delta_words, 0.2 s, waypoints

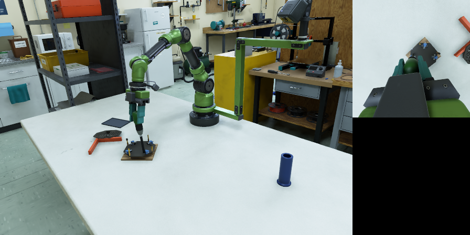R -189 399 963, -13 97 -19, -77 2 64, 36. Camera 590, -2 38 92, 100 6 0

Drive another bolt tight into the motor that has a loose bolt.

R down 4 tipaway 0 close 36
